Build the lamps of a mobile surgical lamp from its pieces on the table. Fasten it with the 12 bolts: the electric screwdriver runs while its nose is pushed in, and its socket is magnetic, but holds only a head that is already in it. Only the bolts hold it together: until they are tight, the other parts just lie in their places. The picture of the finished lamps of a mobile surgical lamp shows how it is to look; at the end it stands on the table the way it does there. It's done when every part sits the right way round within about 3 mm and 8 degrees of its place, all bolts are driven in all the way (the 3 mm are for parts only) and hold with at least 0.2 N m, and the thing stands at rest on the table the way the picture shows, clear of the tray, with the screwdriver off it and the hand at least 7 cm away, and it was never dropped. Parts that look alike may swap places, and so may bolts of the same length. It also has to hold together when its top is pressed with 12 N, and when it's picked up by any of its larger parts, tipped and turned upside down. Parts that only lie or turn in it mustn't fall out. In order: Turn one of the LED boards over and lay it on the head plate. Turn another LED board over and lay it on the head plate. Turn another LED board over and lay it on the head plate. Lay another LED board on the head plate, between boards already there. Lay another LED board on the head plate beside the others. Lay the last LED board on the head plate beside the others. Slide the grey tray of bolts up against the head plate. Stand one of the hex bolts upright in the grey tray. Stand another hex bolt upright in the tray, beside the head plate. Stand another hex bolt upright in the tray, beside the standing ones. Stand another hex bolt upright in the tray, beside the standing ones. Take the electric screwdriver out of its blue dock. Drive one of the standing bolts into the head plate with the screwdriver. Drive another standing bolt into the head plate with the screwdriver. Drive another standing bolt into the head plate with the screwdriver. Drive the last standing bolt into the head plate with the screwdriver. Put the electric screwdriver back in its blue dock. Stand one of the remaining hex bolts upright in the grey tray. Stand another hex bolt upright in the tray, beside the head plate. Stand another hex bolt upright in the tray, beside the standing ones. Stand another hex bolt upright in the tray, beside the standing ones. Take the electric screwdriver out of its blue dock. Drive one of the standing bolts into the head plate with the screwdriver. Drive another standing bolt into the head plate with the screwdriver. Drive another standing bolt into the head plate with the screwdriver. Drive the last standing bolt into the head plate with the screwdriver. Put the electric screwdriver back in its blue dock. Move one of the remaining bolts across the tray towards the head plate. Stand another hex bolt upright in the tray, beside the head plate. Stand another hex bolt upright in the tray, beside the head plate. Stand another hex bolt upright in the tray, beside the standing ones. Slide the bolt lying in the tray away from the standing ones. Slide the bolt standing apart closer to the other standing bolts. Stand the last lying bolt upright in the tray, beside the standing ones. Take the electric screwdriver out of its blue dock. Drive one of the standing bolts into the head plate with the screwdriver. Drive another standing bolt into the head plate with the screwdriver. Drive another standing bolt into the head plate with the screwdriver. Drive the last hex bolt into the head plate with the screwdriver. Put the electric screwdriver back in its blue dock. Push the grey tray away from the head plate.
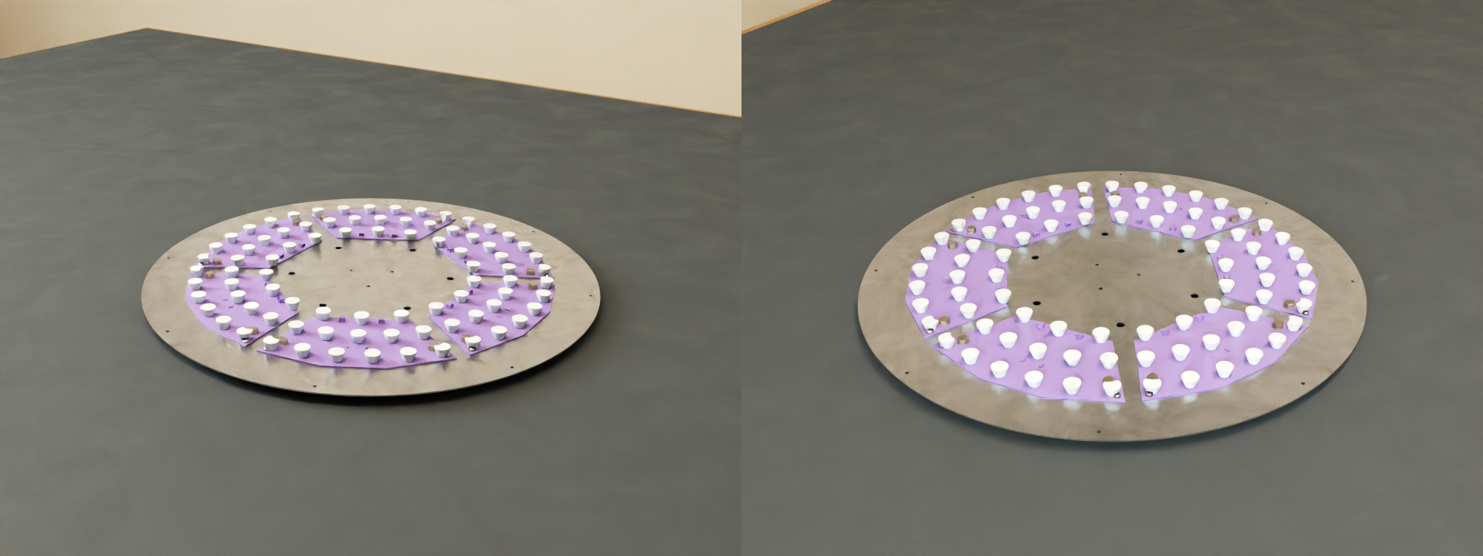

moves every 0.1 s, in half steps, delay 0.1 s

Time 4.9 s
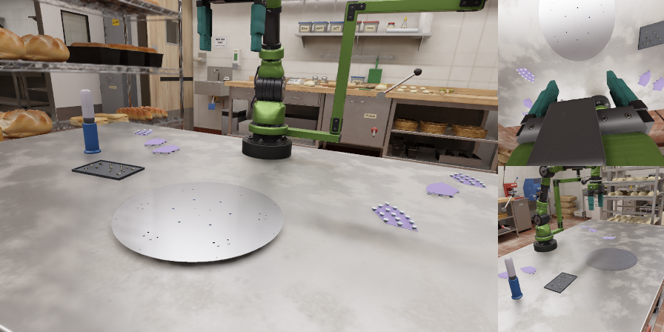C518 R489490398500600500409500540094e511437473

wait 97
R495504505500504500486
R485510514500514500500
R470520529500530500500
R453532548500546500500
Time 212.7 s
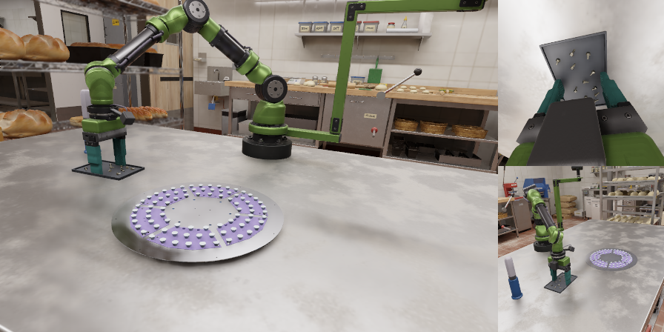C518 R411564434501600500533500594071e459464477

R505478497501492502500
R514476492501484502500
R526482489500474500500
R535488484500462500500
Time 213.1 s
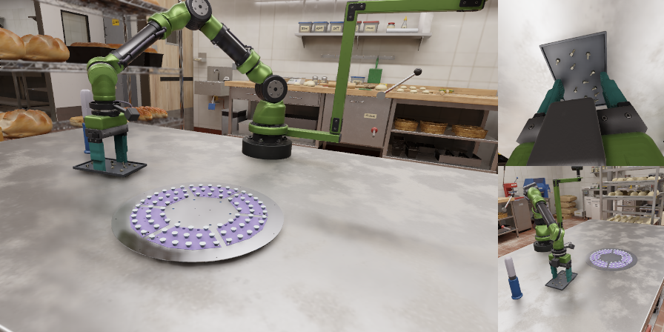C518 R413561433500600500525500597071e460462478

R546494479500452500500
R556496477500444500500
R562494475500440500500e512484507
R564492475500438500500
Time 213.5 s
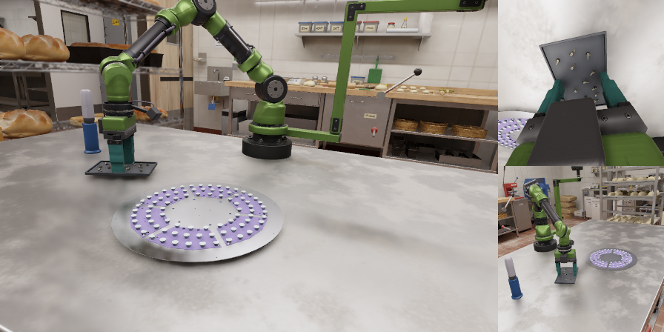C518 R424561429500600500487500599071e463459478

R560492476500440500500
R556494477499446498500
R548494477499458498500
R539498477500470500500
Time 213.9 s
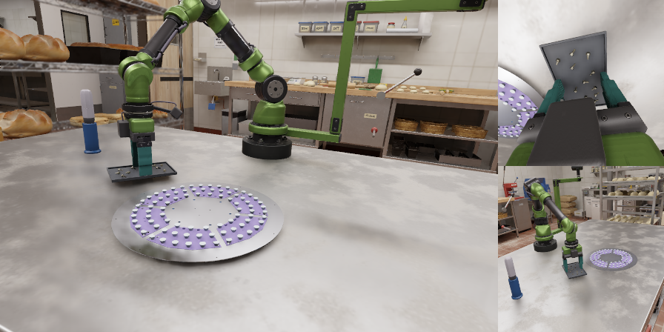C518 R437561423500600500447500585071e466456478

R533502477500480500500
R529504476500488500500
R523504477
R516504481
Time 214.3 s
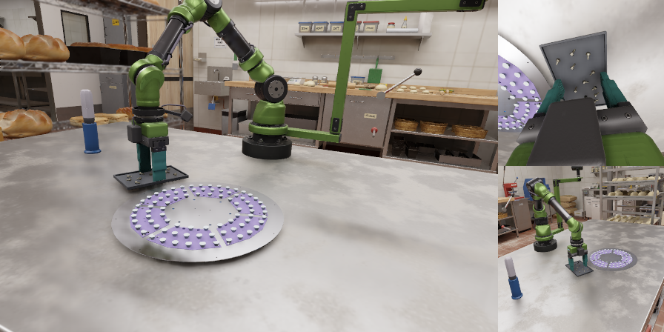C518 R444562418500600500435500576071e467456475

R508500490500500500500
hold
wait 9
R501494498
R501496498
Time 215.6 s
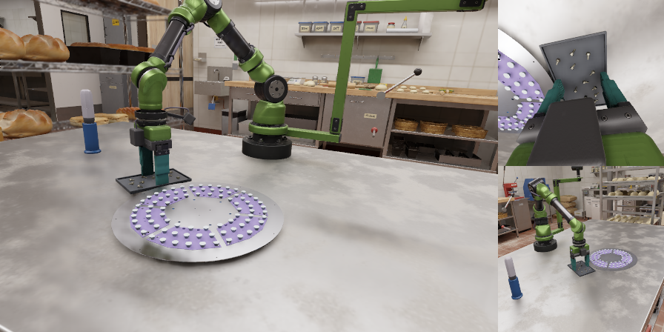C518 R445563416500600500435500576071e467457473

R500500500
R500502500
R502502499
R502500499
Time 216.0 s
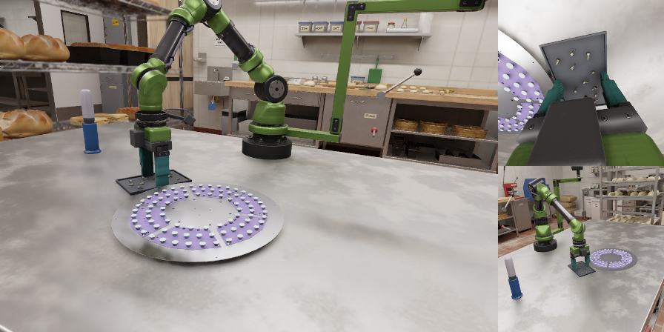C518 R445564416500600500435500576071e467457472

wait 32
R502500499500500500489
hold
hold
hold
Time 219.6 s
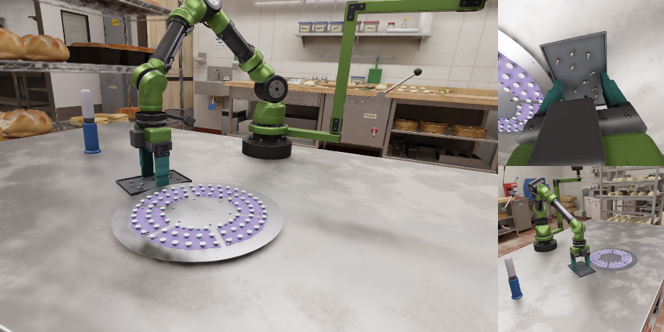C518 R445564416500600500435500576071e467457472

hold
hold
hold
R498488501498502501500
R498468499497506503460
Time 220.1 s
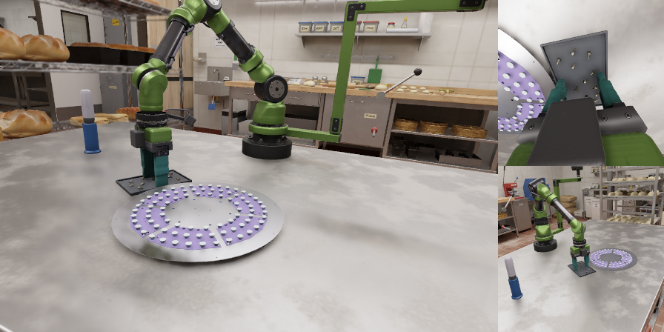C518 R446564416500600500435500576060e467457472

R493464489490524515460
R485474483482546532467e550462495
R480484480480558541500
R481492482482560542500
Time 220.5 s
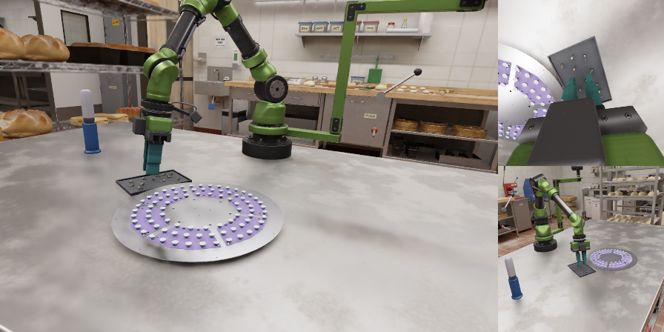C518 R443557413478597492461499592016e477449471

R483496484487558543500
R482498486491560544500
R482500488495558545500e546522425
R487510491499542533500
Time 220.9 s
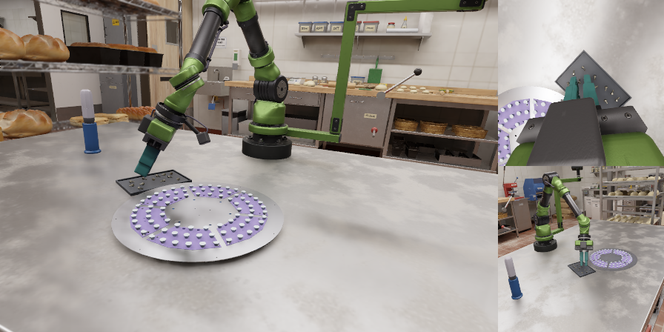C518 R439557410450587500498499600013e488449460

R493520496501524518500
R498516499
R500506500501502502500
hold
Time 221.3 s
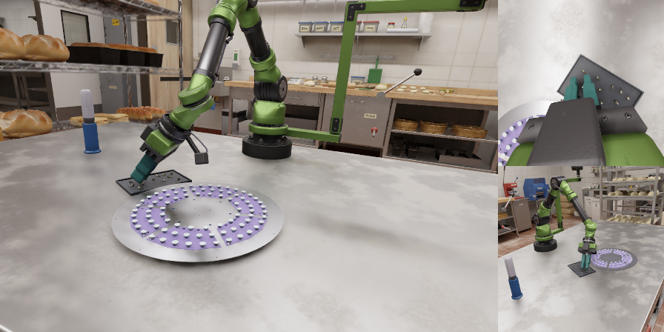C518 R438560409441580509514499599013e491454450

hold
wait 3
R500502500
R500508500
R502516499
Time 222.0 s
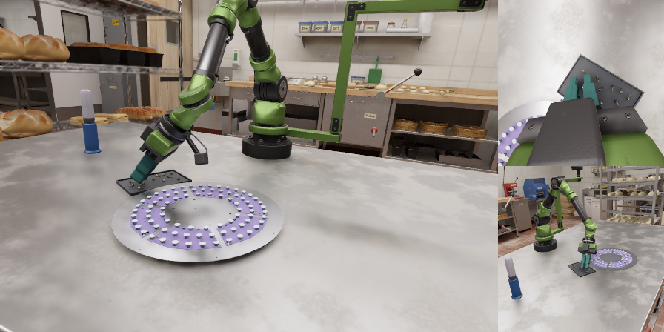C518 R438560410440580509514499599013e491454450

R502514499
hold
hold
R500502500500500500497
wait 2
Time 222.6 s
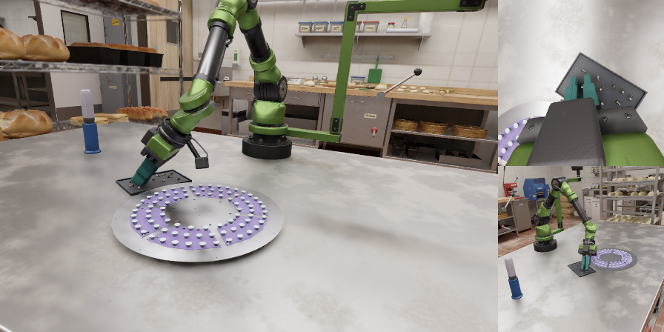C518 R438562409440580509514499599013e491455449

hold
R500502500500500500497
hold
hold
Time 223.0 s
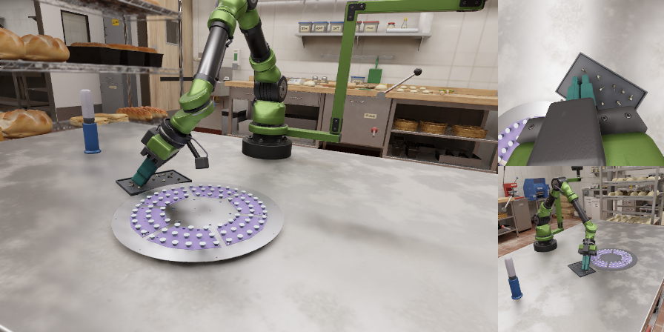C518 R438562409440580509514500599007e491455449

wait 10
R500494500499496496500
R501480498498490492500
R506474490500476484500
R515484477501456467500
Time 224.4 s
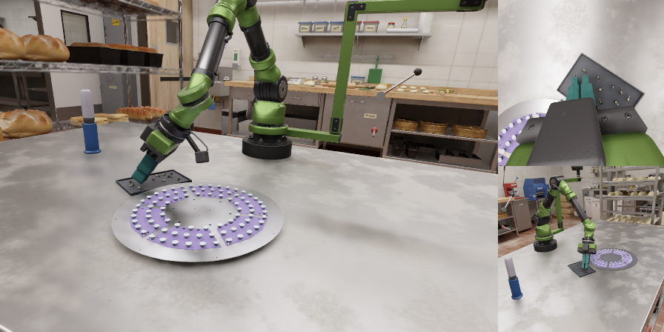C518 R439559408445584503505499600006e490452454

R519494472505442457500e440492562
R519496472509438456500
R518496474511440458500
R520498476516438458500
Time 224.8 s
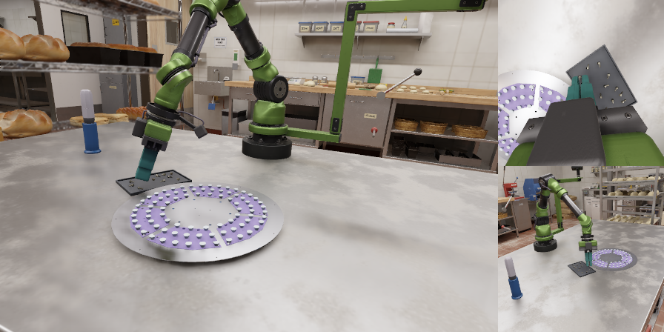C518 R443558403476597491462499592006e476453465

R520500480521438461500
R515510486519452470500
R509520494512472484500e470538487
R505516497505488495500
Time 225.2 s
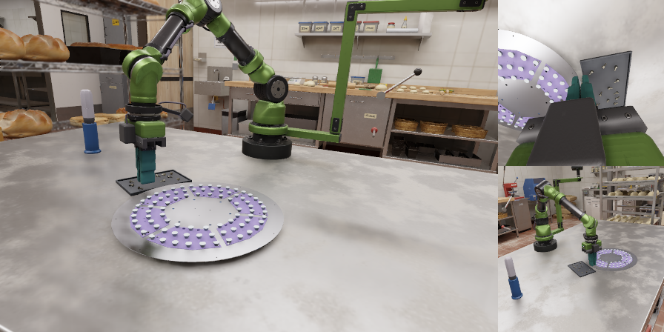C518 R446559399499600499434501575006e468461464

R499506498
R500502500
hold
hold
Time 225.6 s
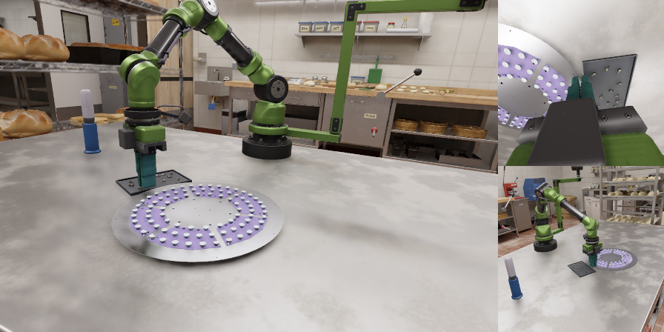C518 R446560399500600500432501573006e466463463

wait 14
R501502502
R501510504
R502514508
R505512511
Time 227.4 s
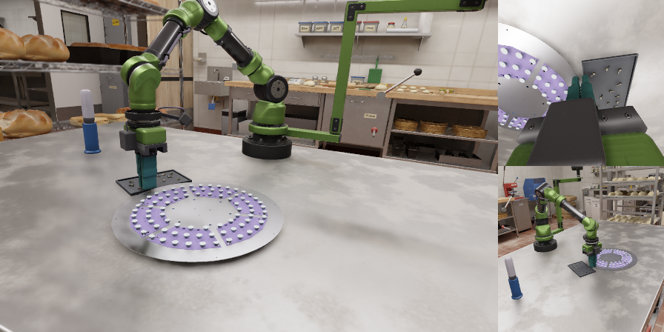C518 R447562400500600500432501573006e466463463

R509506512
R512502513
R514500515502500499500
R512500513
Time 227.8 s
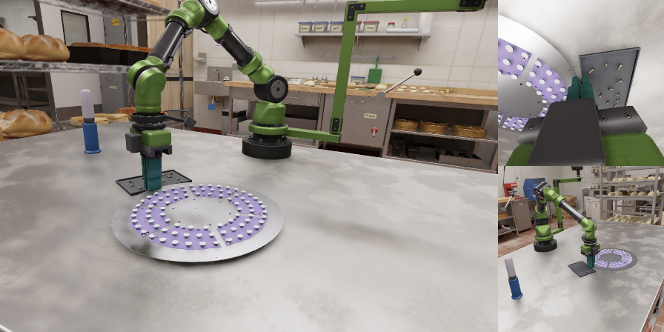C518 R449563403500600500432500573006e466462465

R509500510
R504498507
R501500504
hold
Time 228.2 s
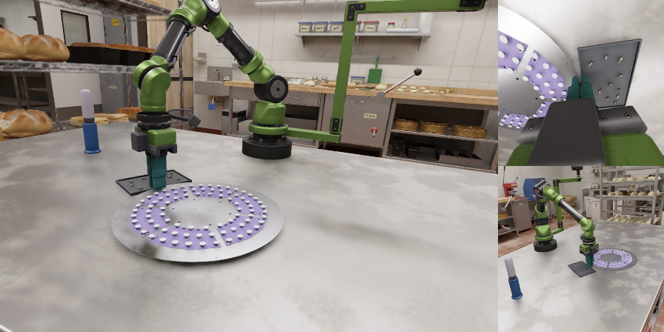C518 R450563404500600500432500573007e467461466

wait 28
R498500501500500500503
hold
R501498502
R500494500
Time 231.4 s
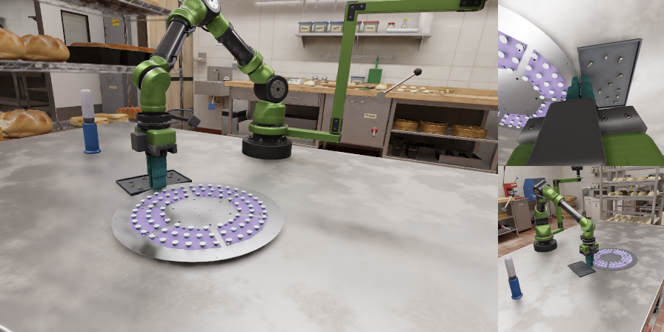C518 R450563404501600500432501573009e467461466

R500486500499500502504
R501478502495504505500
R500478506491512513500
R496486516482526526500
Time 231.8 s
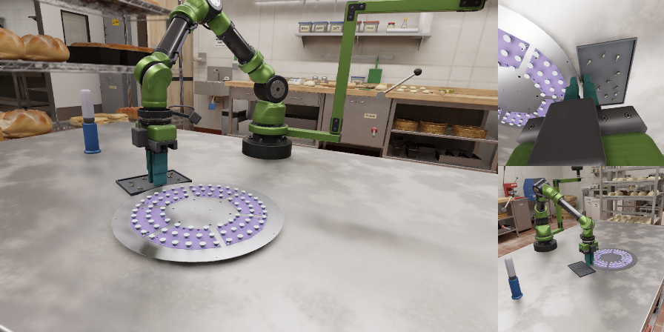C518 R450560405499600498433500574013e468458467

R494494522474534536500
R496496524476534535500
R497494521482532532500
R496494522484530531500
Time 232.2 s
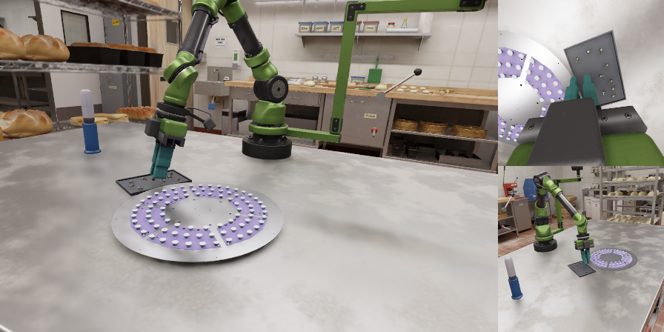C518 R449558410471595486453499588013e485446468

R496498524486530533500
R496500524488530532500
R494504518491524527500
R495514512494516516500
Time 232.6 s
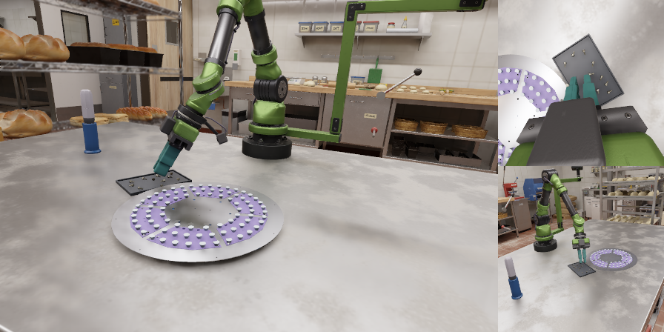C518 R448558414449585485471499596013e496444462

R497516505496508507500
R499510502
hold
R500500500
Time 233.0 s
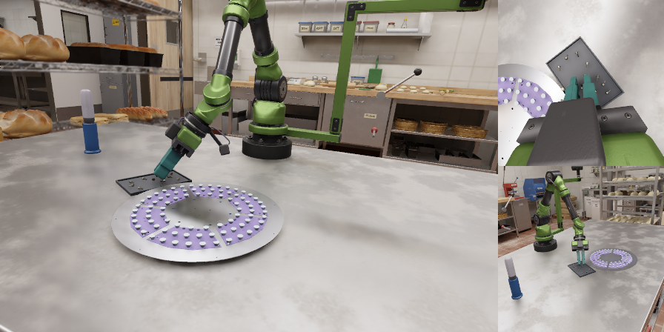C518 R448560416442580487478500597013e497446458

hold
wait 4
R500504500
R501512498
R501512498
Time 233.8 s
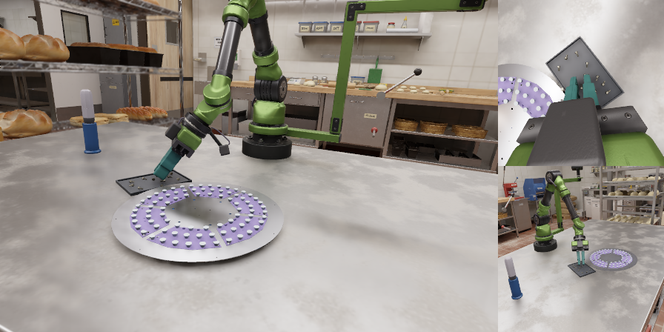C518 R448560416442580487478500597013e497446458

R502506499
hold
hold
R500500500500500500497
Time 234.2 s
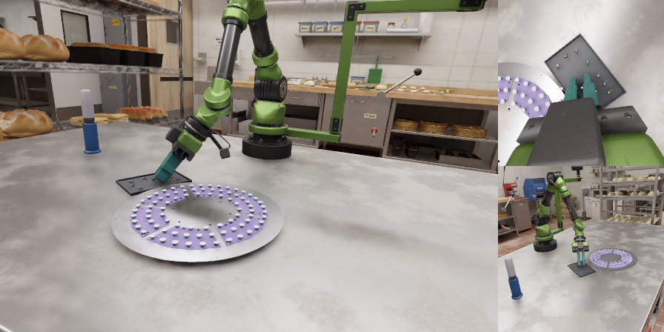C518 R448562416442580487478500597013e496447457

hold
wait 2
R500500500500500500497
hold
hold
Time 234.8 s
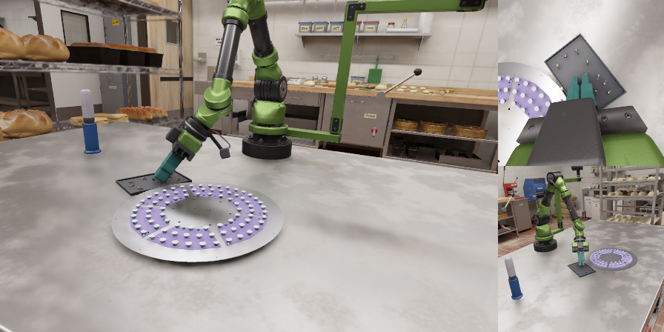C518 R448562416442580487478500597006e496447457

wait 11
R500498500
R499488496501496498500
R498476492502492493500
R498480484506484484500
R497490474510478475500
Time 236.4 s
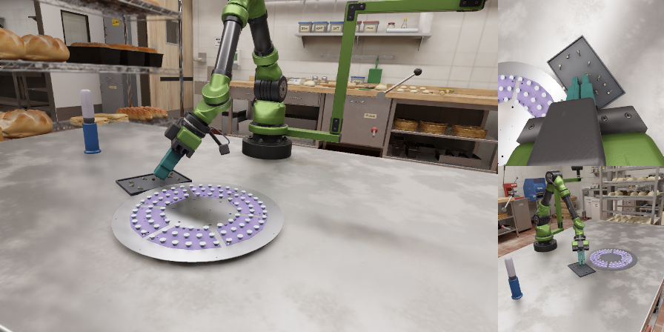C518 R448559415444582486475500597006e497446459

R496494468511472472500
R496496470513470472500
R497498472514468469500e423524529
R498500469516468469500
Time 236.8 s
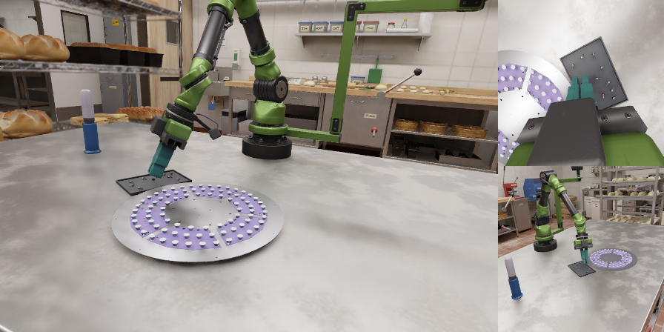C518 R447558408467593484454499589006e483448467

R498500469521466470500
R497500468524460467500
R495504472523464469500
R495514483516476481500
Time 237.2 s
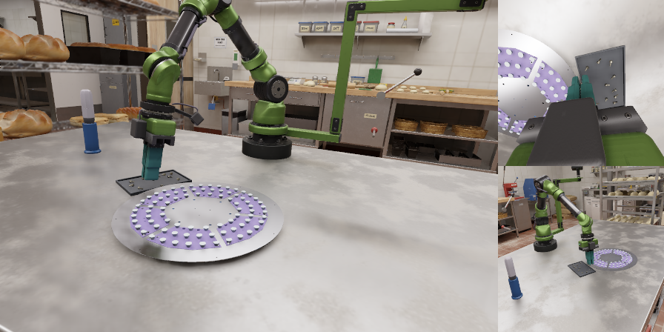C518 R446557401494600494433500574006e469459465

R500518492508488492500
R499512498
hold
hold
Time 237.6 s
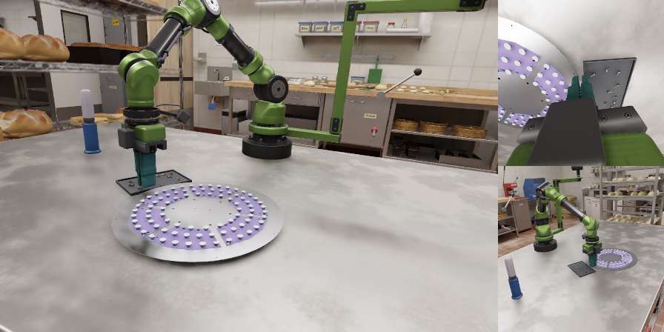C518 R446560399501600500427501568006e467462462

hold
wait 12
R501502502
R501510504501500502500
R503516505
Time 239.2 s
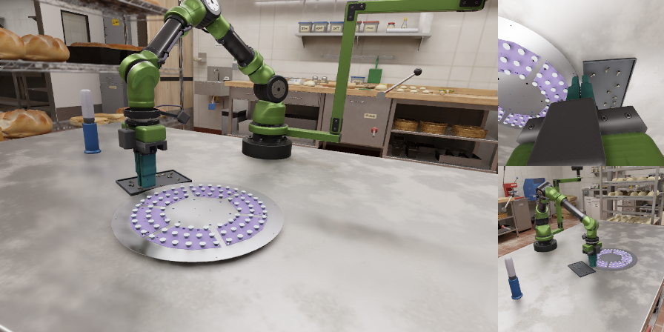C518 R446561399500600500427500568006e467462462

R508512508
R509506512
R511502511
R511500510
